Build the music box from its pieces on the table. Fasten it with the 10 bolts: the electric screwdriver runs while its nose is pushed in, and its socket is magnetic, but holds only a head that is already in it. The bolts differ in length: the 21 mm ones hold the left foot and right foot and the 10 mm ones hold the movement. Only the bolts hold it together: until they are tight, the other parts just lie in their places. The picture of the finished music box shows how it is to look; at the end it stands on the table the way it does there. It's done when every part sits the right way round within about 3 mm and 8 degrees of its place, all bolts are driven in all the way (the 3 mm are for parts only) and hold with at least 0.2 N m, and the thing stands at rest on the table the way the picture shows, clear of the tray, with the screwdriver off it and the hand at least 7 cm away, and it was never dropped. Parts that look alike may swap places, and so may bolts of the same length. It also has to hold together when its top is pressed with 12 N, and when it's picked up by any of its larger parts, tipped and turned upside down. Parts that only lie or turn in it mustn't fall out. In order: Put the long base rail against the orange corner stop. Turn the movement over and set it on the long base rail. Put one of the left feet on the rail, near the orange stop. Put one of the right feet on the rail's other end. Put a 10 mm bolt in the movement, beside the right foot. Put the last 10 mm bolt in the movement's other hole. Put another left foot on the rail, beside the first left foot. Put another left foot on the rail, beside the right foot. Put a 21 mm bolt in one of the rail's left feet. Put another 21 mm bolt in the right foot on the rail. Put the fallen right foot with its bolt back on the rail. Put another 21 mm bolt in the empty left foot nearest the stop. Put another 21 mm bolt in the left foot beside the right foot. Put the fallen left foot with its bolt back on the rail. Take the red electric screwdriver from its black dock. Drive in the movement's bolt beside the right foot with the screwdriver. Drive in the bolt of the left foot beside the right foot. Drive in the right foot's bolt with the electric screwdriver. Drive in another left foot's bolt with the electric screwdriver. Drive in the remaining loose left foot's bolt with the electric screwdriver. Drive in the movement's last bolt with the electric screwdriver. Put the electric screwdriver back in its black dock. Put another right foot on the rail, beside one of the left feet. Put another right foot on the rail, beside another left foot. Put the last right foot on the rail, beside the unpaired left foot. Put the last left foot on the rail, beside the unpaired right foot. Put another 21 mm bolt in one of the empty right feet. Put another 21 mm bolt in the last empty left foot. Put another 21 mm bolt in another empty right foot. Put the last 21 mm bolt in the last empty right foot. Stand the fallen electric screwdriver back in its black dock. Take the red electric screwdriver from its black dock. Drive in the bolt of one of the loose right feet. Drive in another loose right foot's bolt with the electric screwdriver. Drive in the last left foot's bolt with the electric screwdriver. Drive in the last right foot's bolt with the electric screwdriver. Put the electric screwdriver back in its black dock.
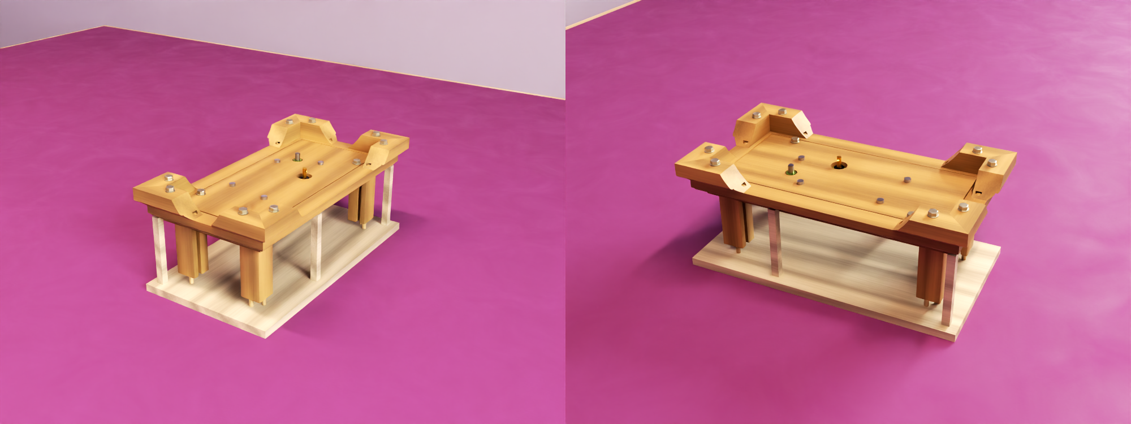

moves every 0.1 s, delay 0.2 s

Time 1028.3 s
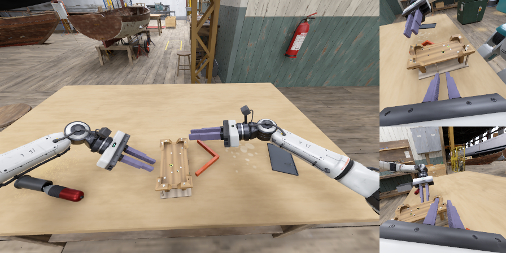C544 R499603341404526514523535591026e607578272 L460623320576564497494501400020e373568257

R520506497484505495500
R520505497484505495500
R520505497484506495500
R520505497484507495500
R520505497484507494500
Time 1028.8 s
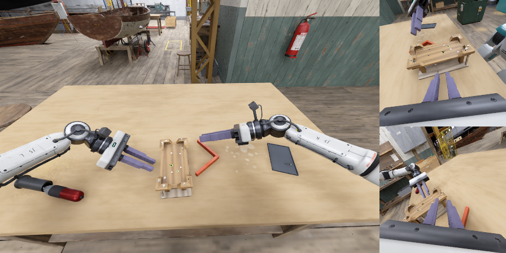C544 R510605339409539514536558573026e614569270 L460623320576564497495501400020e373568257

R520506497484507494500
R520506497485507495500
R520505497485508495500
R520505497485509494500
R520505497485509494500
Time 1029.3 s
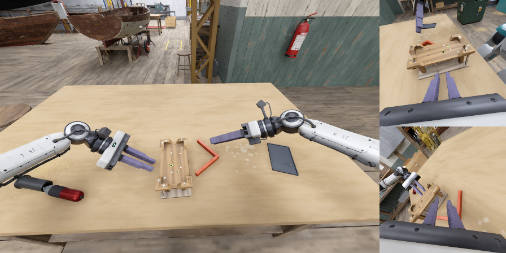C544 R521608338416552513551572547026e618562268 L460623320576564497495501400020e373568257

R520505497485509495500
R520505497486510495500
R520506497486510494500
R520505497487510494500
R521505497487511494500
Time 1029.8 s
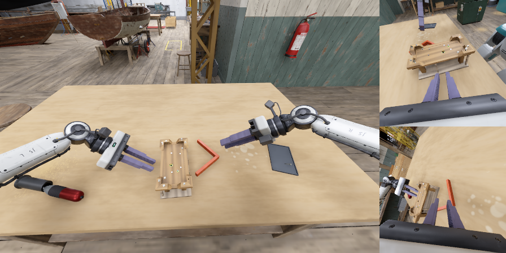C544 R532611336424564511565574515026e621556265 L460623320576564497495501400020e373568257

R520505497487511494500
R520505497487511494500
R521505497488512494500
R521505497488512494500
R520504497489512494500
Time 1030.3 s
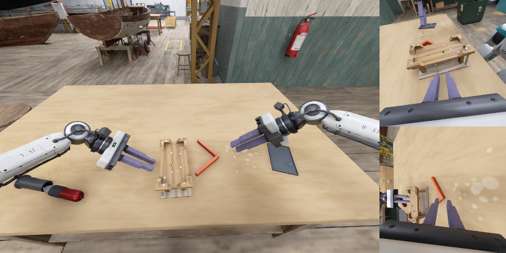C544 R544614334434575510573567483026e624552263 L460623320576564497495501400020e373568257

R521505497489513494500e503491497
R521505496489513494500
R521504497489513494500
R521504498490514494500
R521505497490514494500
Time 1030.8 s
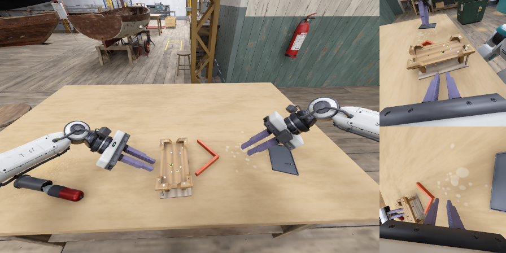C544 R555615333445583508571552452026e625548261 L460623320576564497495501400020e372568257

R521505497491514494500
R521505497491514493500
R520504497491514493500
R520504498492515493500
R521504497493515493500
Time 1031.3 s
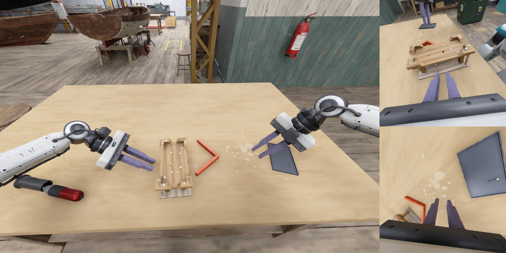C544 R566618331458590506559533426026e626546260 L460623320576564497495501400020e372568257

R522504496493515494500
R522504497493515494500
R521504498494515493500
R521504498494515493500
R521505497494516493500
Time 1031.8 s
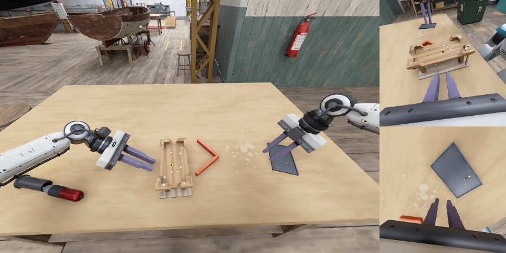C544 R578620330471596505538516409026e627545258 L460623320576564497495501400020e372568257

R521505497495516493500
R521503496496516493500
R521503496496516493500
R521504497496516493500
R521504497497516492500e500496500
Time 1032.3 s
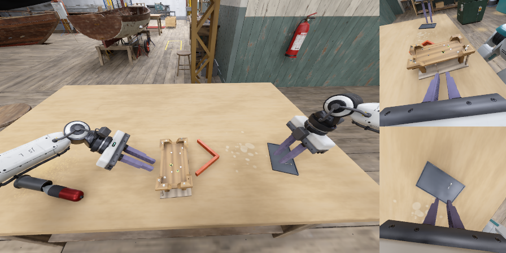C544 R589622328484599503509504401026e627544257 L460623320576564497495501400020e372568257

R520504497497516492500
R519503497498515493500
R517503497498513494500
R513502498499510496500
R508501499500506497500
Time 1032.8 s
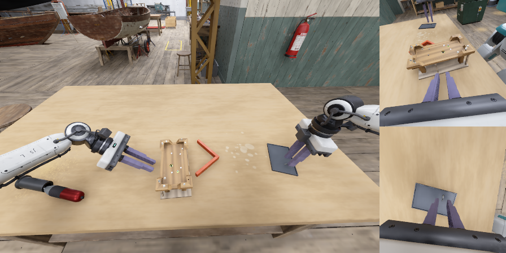C543 R607618328498600500481500402026e635537258 L466617320576564497495501400020e380562257

R505501499500503498500
hold
hold
hold
hold
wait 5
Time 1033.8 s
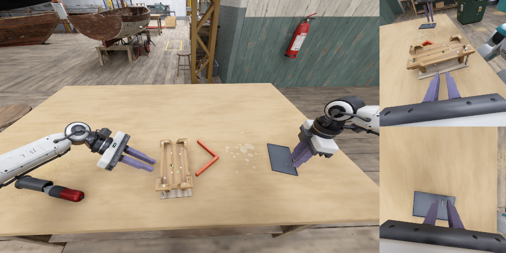C543 R609618327501600500475500403026e635537258 L466617320576564497495501400020e380561257

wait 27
R500500500500500500486
hold
hold
hold
hold
hold
hold
R499502500
R499503500500499500500
R500505500
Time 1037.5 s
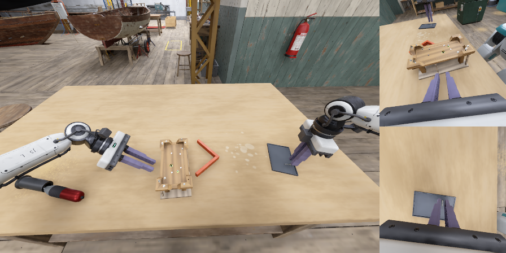C543 R609619327501600500475500403012e635537258 L466617320576564497495501400020e380561257

R500507500500499500500
R500508500500499500500
R500508500500499500500
R500507500
R500506500
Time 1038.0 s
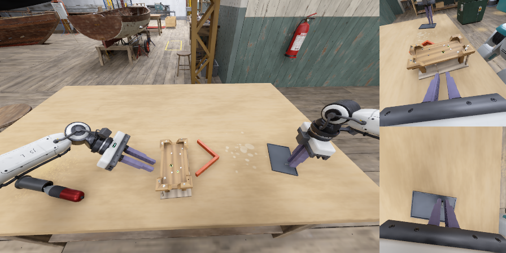C543 R609622327501600500477500403012e634538259 L466617320576564497495501400020e380561257

R500504500
R500503500
R500502500
hold
R500501500
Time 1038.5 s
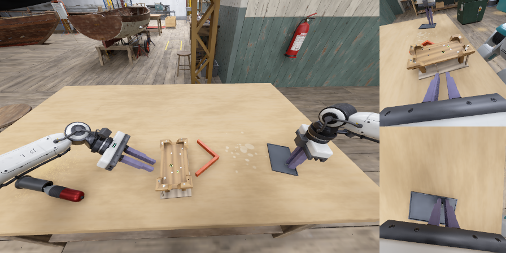C543 R609624327501600500478500403012e634539259 L466617320576564497495501400020e380561257

R500501500500500500488
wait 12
R500500500
R500499500
R498498500
R497498500
R496499501
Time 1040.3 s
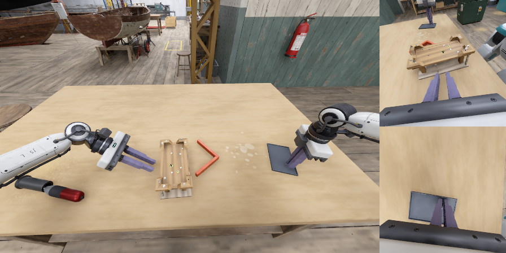C543 R609624327501600500478500403006e634539259 L466617320576564497495501400020e380561257

R495500502
hold
R499501500
R500502500
R500501500500500500514
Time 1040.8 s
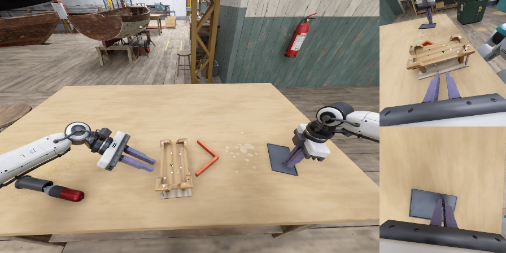C543 R607624328501600500478500403006e634539260 L466617320576564497495501400020e380561257

R500500500500500500506
hold
hold
hold
R501500500
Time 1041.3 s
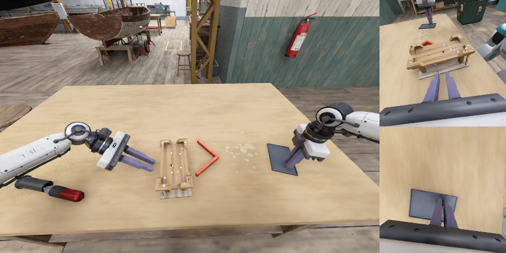C543 R607624328501600500477500403018e634539260 L466617320576564497495501400020e380561257

R503499499
R504499499
R504500499
R503502499
R502503500
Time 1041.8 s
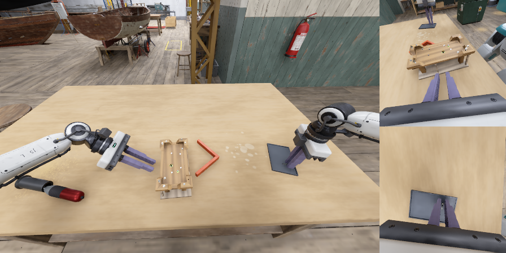C543 R608624327501600500478500403012e634539259 L466617320576564497495501400020e380561257

R501502500
hold
R500502500500500500488
hold
hold
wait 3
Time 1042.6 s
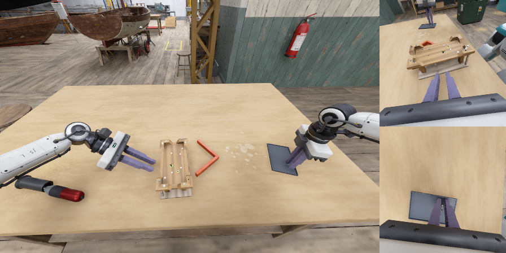C543 R609624327500600500478500403006e634539259 L466617320576564497495501400020e380562257

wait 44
R500500500
R501499500
R500493500
R500486500
R497483500499497501500
R494481499499494502500
R489484498500490504500
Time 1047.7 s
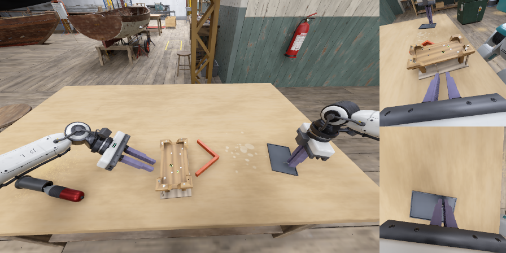C543 R609620327500600500478500402006e634538258 L466617320576564497495501400020e380561257

R484489497500487506500
R482494496500485507500
R481496496501484507500
R481497496501483507500
R481497496501483508500
